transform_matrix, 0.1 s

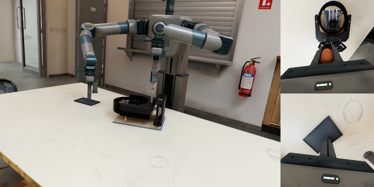R 612 -225 16, 0 -1 -100, -63 -78 0, 2. L 621 287 246, 0 0 -100, -84 -55 0, 35. Base. Camera 1597 917 475, -78 -57 -26, -60 79 8
right matrix: 0.776 -0.630 0.000 0.612 -0.630 -0.776 -0.006 -0.225 0.004 0.004 -1.000 0.016; gripper: 0.002
left matrix: 0.546 -0.838 0.002 0.621 -0.838 -0.546 -0.001 0.287 0.002 -0.002 -1.000 0.246; gripper: 0.035
base: 0.000 0.000 0.000

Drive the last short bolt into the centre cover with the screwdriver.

right matrix: 0.777 -0.630 -0.001 0.612 -0.630 -0.777 -0.004 -0.225 0.002 0.004 -1.000 0.015; gripper: 0.000
left matrix: 0.546 -0.838 0.002 0.622 -0.838 -0.546 0.000 0.286 0.001 -0.002 -1.000 0.247; gripper: 0.025
